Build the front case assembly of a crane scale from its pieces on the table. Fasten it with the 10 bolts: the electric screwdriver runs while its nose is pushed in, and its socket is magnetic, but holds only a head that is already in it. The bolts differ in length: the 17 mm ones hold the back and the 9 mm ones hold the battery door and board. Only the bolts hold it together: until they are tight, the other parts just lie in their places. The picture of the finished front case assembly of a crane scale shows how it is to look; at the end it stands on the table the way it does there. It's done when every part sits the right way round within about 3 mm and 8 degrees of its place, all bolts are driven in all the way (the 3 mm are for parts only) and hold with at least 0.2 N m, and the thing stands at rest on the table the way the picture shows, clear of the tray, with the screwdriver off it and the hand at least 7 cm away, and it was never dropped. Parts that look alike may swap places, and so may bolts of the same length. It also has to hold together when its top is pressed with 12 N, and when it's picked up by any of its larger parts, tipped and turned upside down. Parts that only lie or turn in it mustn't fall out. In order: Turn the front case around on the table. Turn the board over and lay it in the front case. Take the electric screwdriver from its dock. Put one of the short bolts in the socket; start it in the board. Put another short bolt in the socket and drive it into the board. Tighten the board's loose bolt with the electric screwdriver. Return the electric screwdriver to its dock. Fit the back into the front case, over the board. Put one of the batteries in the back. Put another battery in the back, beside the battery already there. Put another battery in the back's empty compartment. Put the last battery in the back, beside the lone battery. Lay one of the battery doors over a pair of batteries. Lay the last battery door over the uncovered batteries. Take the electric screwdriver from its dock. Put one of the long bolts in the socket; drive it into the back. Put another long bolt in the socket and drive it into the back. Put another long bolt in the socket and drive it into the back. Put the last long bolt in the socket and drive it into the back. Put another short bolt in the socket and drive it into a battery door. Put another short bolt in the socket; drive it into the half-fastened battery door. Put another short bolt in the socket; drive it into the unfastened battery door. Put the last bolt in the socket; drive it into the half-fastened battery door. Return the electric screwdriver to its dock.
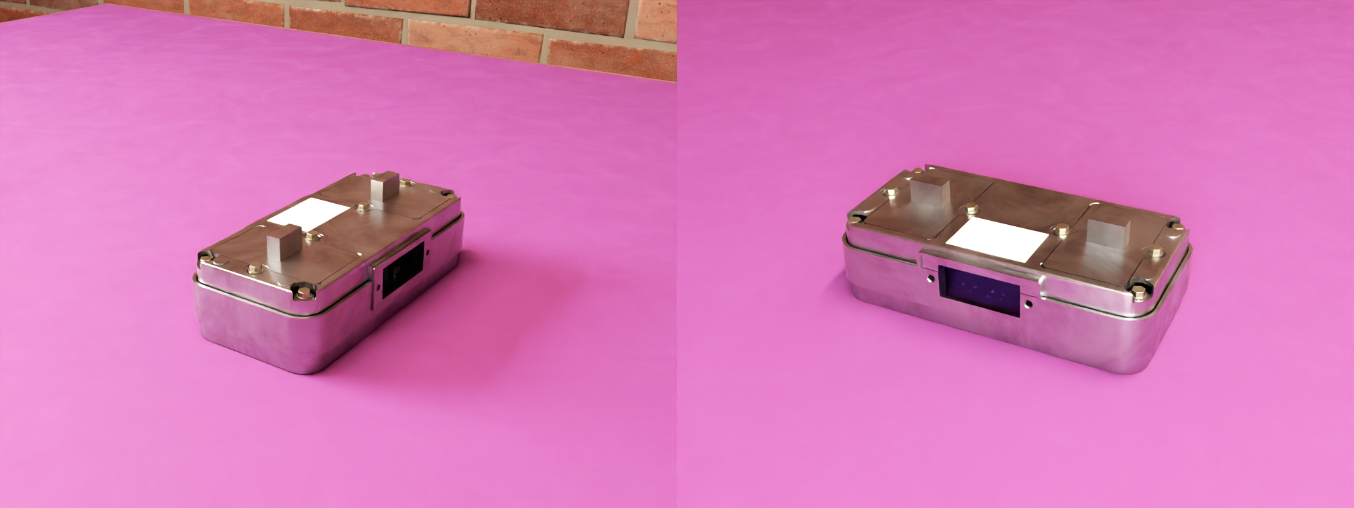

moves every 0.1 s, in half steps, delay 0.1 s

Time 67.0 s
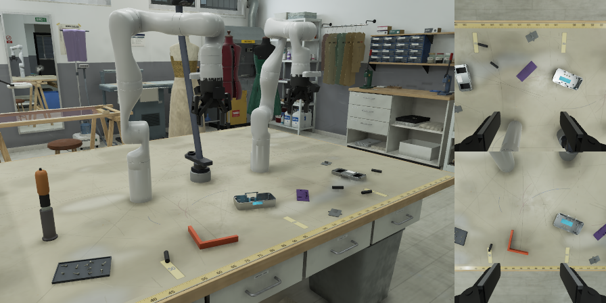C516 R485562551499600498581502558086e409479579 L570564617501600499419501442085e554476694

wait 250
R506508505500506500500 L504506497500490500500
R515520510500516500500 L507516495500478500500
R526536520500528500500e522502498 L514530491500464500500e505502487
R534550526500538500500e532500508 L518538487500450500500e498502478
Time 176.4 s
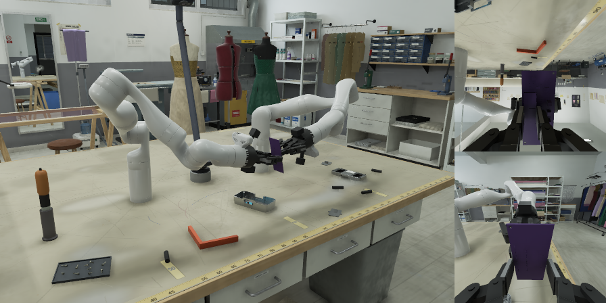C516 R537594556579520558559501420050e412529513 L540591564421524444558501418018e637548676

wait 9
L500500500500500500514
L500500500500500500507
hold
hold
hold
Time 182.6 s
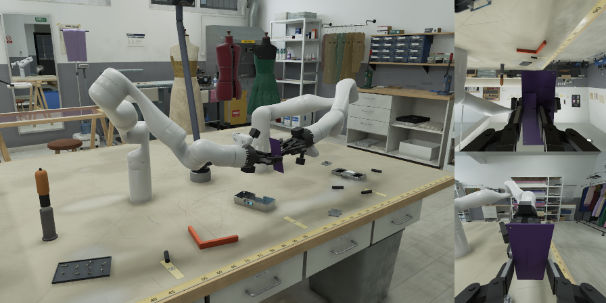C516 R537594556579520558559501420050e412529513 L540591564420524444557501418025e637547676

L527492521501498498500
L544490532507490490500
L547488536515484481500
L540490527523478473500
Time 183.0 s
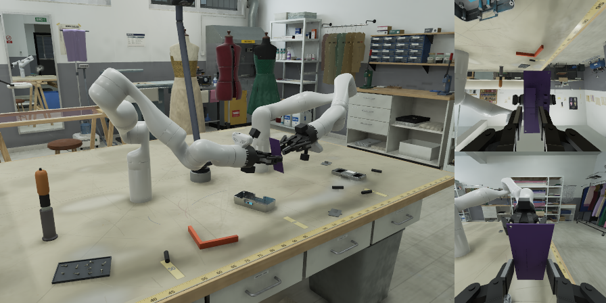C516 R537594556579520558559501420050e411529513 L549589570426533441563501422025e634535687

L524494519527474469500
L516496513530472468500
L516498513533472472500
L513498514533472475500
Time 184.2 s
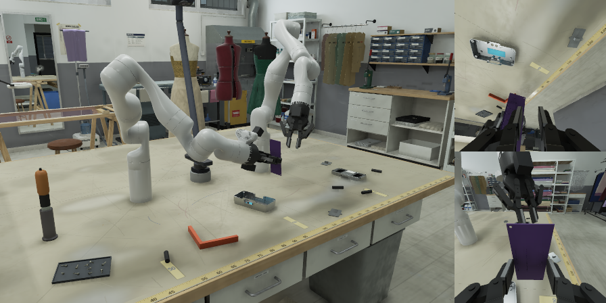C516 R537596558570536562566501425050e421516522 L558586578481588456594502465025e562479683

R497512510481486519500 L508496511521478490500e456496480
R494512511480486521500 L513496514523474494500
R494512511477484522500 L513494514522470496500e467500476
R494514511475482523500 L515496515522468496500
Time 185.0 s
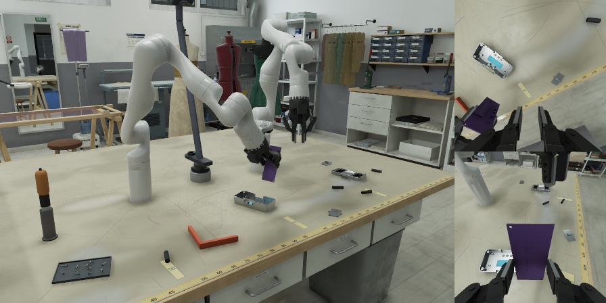C516 R534602562534577554583502445050e442501546 L565583585501598483599502515025e548479673

R490524515454472528500 L523492525521442504500e474510464
R491524518450468526500 L524490528517440506500
R490524520448466523500 L526488527514438507500
R490526520447466520500 L528488528511436506500
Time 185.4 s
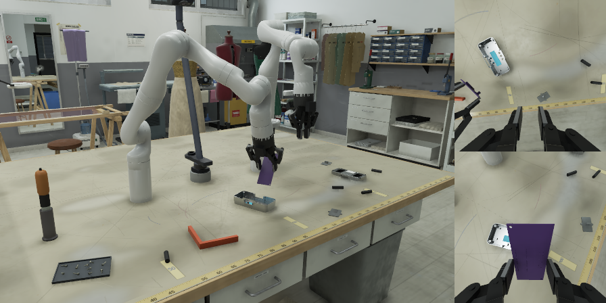C516 R533606565512594532592502461050e452498559 L569580590501600494586502552031e544480668

R490528520444464516500 L527490530509434505500
R489528521444460512500 L527488530506434505500
R488528523447458506500 L528486528503434504500
R490528524452456502500 L528484528501434503500
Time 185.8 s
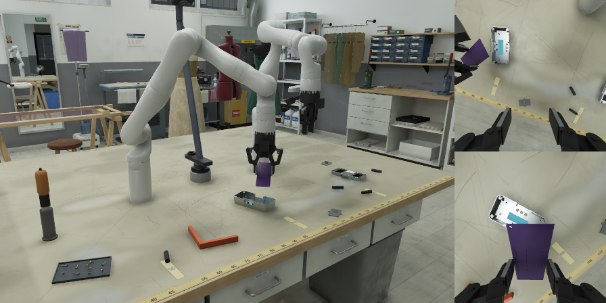C516 R530612570498600491600501491050e461494582 L576577597499600499545501589058e545481668

R491530527455454499500 L526484527502436501500
R490536528459452497500 L526486527502438501500
R491536531468450492500 L526486525500440500500
R489538535477446493500 L527486525500442500500
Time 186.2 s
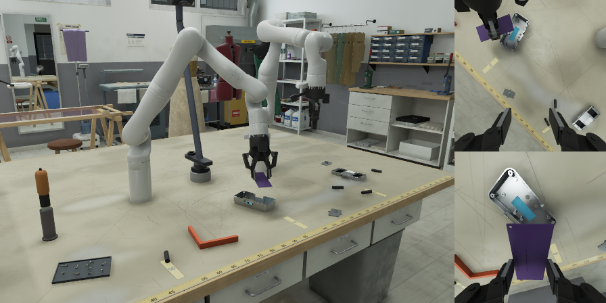C516 R529618576509593463597501525050e462492597 L582573602498600499499501600058e544480671

R487544538487440495500 L526486527500442500500
R486548545496434498500 L525486526500444500500
R485548542500440500500 L518492518502456501500e493500501
R484544539502446501500 L511494513503470499500
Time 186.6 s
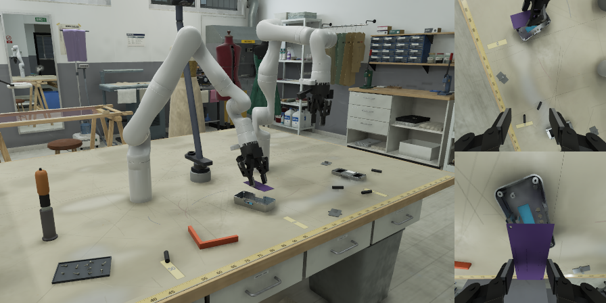C516 R527627585527590465577502564050e461491602 L588571607498600498460501592058e544479673

R486542531502460501500 L506496505501484498500
R491538518502476501500 L504498502500494500500
R495528509502488501500
R498512504
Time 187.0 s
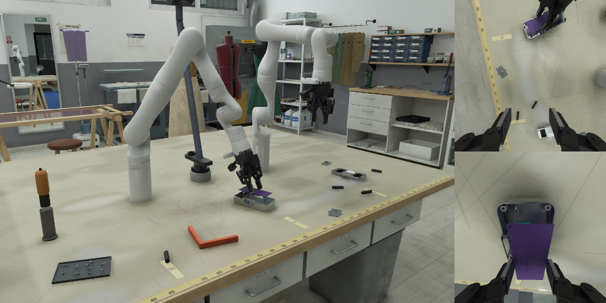C516 R526635589533590472562501579050e463492605 L589570608499600498453501588058e543479672

hold
hold
hold
hold
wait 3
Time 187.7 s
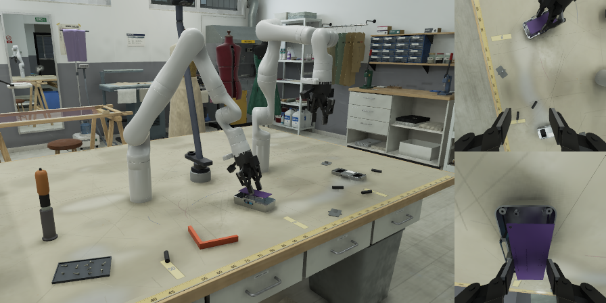C516 R526635590533590473561501579050e463493605 L589570608499600498454501589058e544479672

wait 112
R500502500
R502510501
R502520501499500502500
R503524499
R503522499498498499500
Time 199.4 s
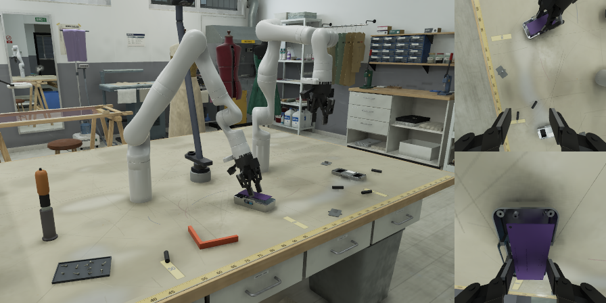C516 R526638589533590472561502579050e467495607 L589570608499600498454501589058e544479672

R501520498
R500512500
hold
hold
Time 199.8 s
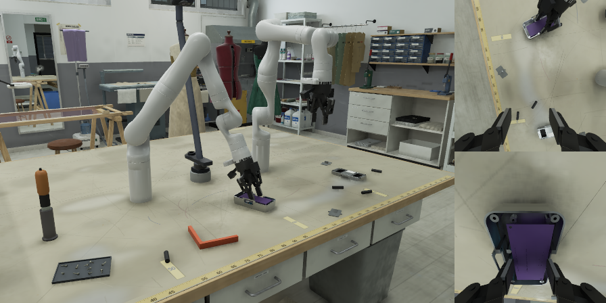C516 R526641589533590472561502579050e469497611 L589570608499600498454501589058e544479672

hold
hold
Re500498487
hold
hold
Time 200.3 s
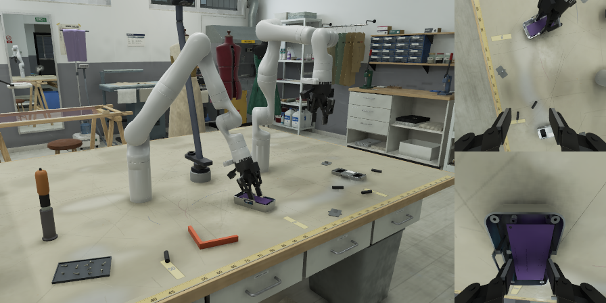C516 R526641589533590472561502579050e469497609 L589570608499600498454501589058e544479672

hold
hold
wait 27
R500500500502500501500
R500502500503500504500
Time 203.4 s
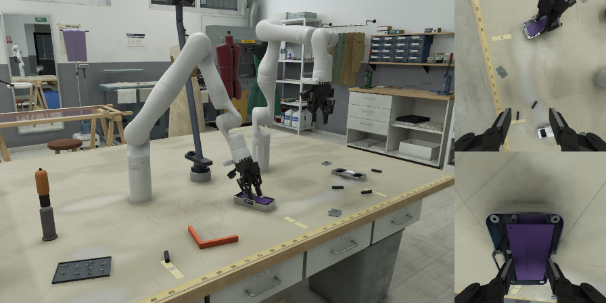C516 R526641589533590472561502579050e469497609 L589570608499600498454501589058e544479672

R501502498
R500506500
R500506500
R500504500
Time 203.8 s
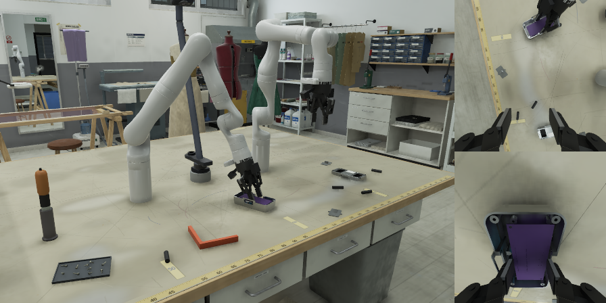C516 R526642589532591473561502579050e470497607 L589570608499600498454501589058e544479672

R500502500
hold
hold
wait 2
Re500500482
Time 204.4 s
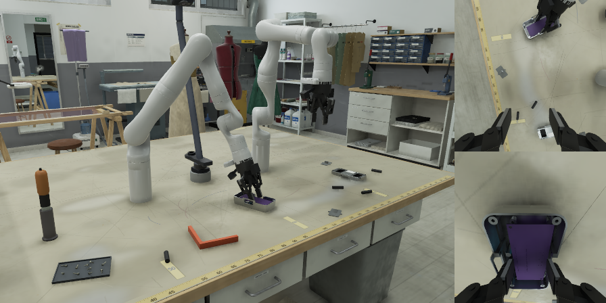C516 R526643589532591473561502579050e470497607 L589570608499600498454501589058e544479672

hold
hold
hold
hold
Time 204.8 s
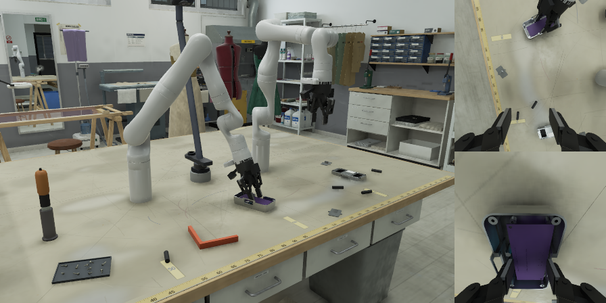C516 R526643589532591473561502579050e470497605 L589570608499600498454501589058e544479672

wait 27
R500500500500500500514
R500500500500500500506
hold
hold
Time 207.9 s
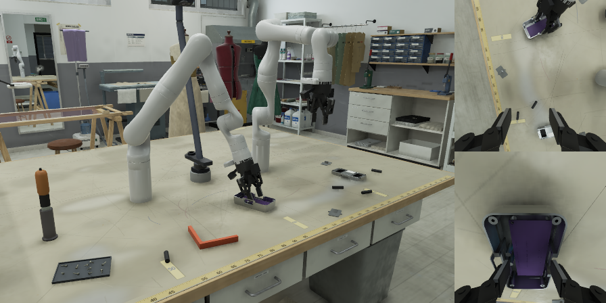C516 R526643589532591473561502579057e470497605 L589570608499600498454501589058e544479672

hold
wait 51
R500498500
R500486500
R498470499
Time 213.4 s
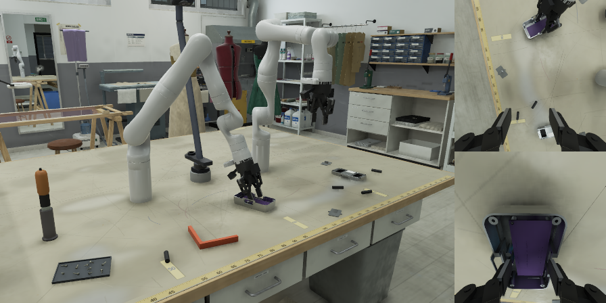C516 R526642589532591473561502579056e469497605 L589570608499600498454501589058e544479672

R488452492500506500500
R472444485498516499500
R454456472496528495500e450468526
R435480464494536495500e466480566
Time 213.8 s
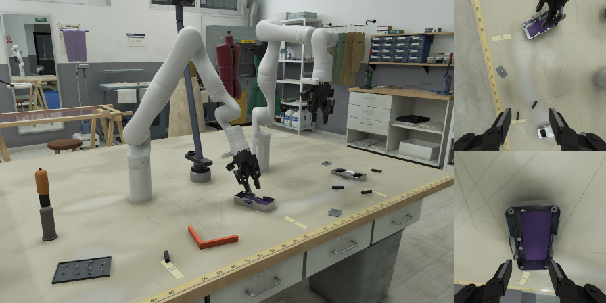C516 R520631586530590468569502572056e459490603 L589570608499600498454501589058e544479672

R425492459494542495500e477490578
R424492460492544494500
R420494459489546494500
R416494454488548496500
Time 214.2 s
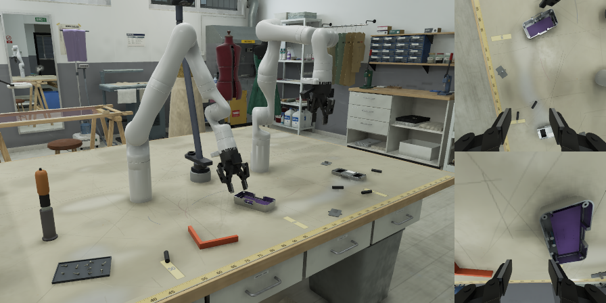C516 R504629577522587455589502546056e455488616 L589570608499600498454501589058e544479672

R407494449488552496500
R405494449488554498500e503506524
R406494451488554498500
R406494451487554500500
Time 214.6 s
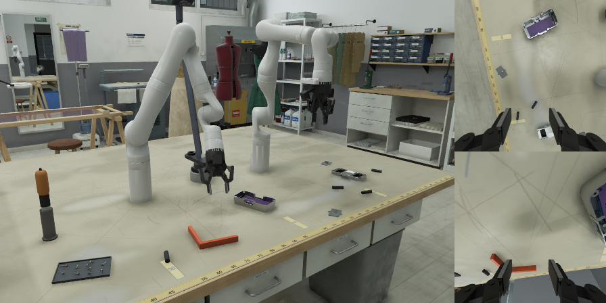C516 R484628566504582443600501508056e455489621 L589570608499600498454501589058e544479672

R406492451486552502500
R404494450487552504500
R404494450488554505500
R406494451489554503500
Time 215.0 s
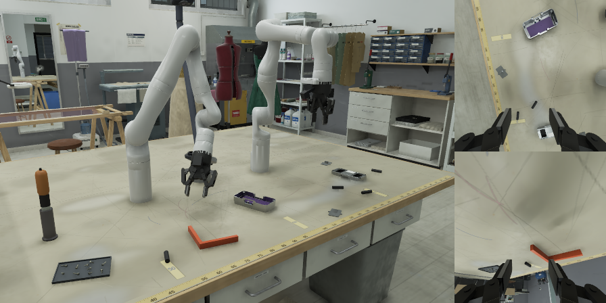C516 R463626555479576439595502469056e459491619 L589570608499600498454501589058e544479672

R406492451488554505500
R406492451489554508500e537520463
R406492451491554509500
R403492452491554509500
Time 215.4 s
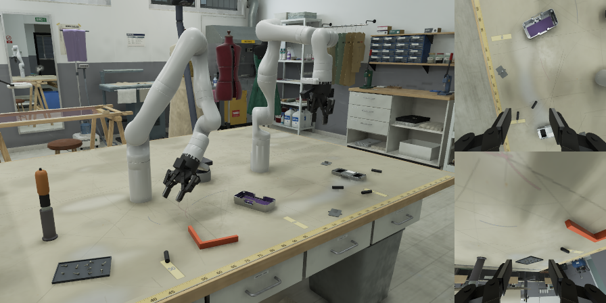C516 R442625544452570447575502434056e466495610 L589570608499600498454501589058e543479672

R405492453491552509500
R405492453493552510500
R404492455494554511500e530532412
R405490453494554511500
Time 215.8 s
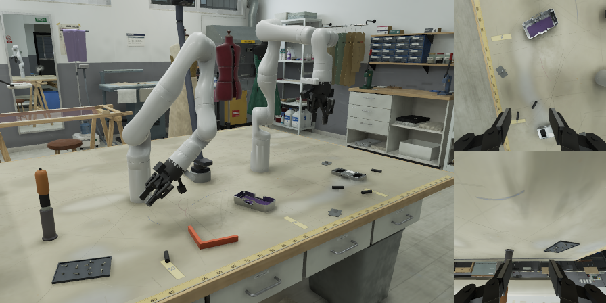C516 R424623535432564464548501412056e472499598 L589570608499600498454501589058e544479672

R407490454496552512500
R407490454498552512500
R408490457498554512500
R406492456498554512500
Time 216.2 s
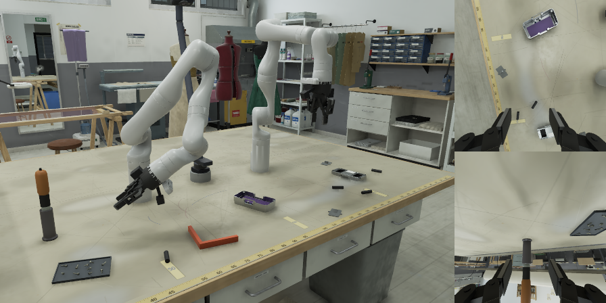C516 R401621525417556497504501400056e473509568 L589570608499600498454501589058e543479673

R406494456500552513500
R408494457503552513500
R408492455503552511500e447568371
R408492457503552511500
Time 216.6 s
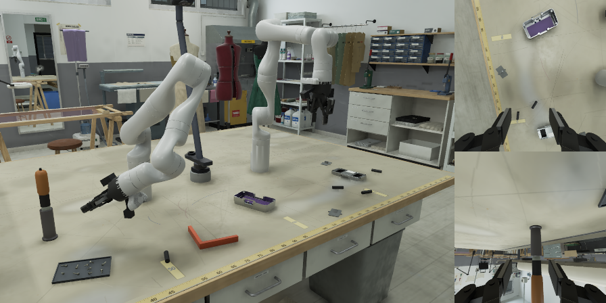C516 R383619516417550527470501405056e468518548 L589570608499600498454501589058e543479673

R409494462505552512500
R413496477504544509500
R421496491503532506500
R441498505503518504500
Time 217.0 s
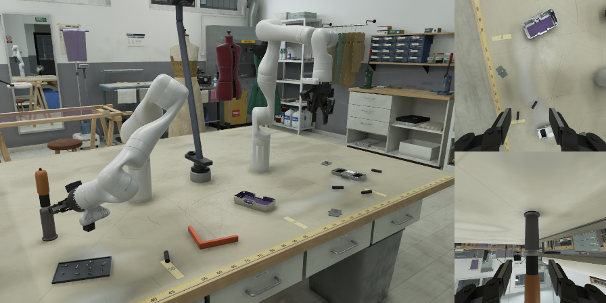C516 R362618510430542557437501422056e448534520 L589570608499600498454501589058e544479673

R463500515
R483500511
hold
hold
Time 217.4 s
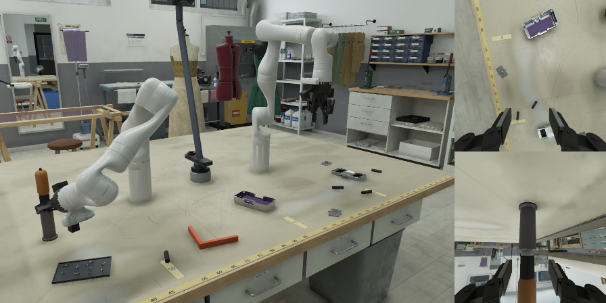C516 R357618512431542560435501424056e444535518 L589570608499600498454501589058e544479672

hold
hold
hold
hold
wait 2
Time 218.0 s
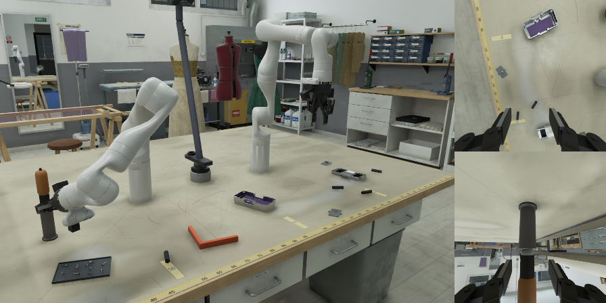C516 R357618512431542559435501424056e444535518 L589570608499600498454501589058e544479672

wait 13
R494502508
R486502518
R477500527
R475500532
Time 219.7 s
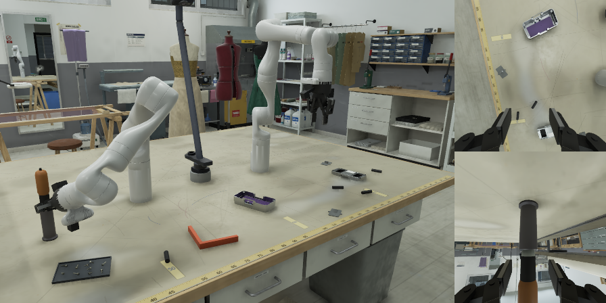C516 R354618515431541559435501424056e444534519 L589570608499600498454501589058e544479672

R471500530
R471500526
R473498522e497498501
R479500518
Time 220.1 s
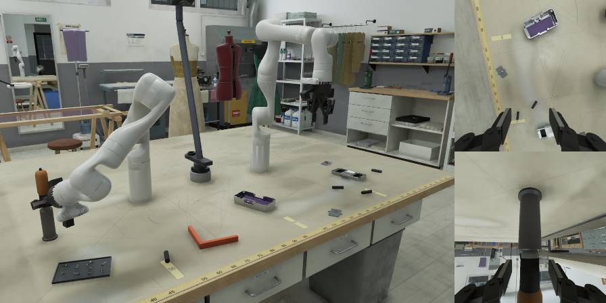C516 R348618521431542559435501424056e442532519 L589570608499600498454501589058e544479672

R488500510
hold
R500500500
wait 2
R500500500
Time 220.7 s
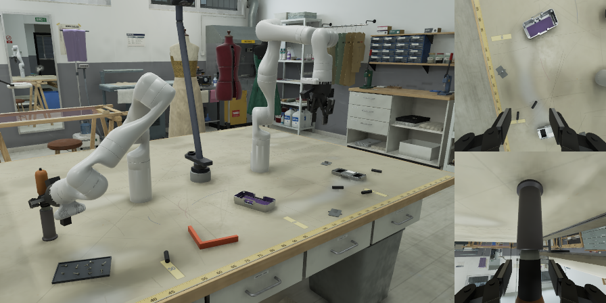C516 R347618522431542559435501424056e442532519 L589570608499600498454501589058e544479672

hold
R500500500500500500460
R500500500500500500460
R500500500500500500460
hold
R500500500500500500475
hold
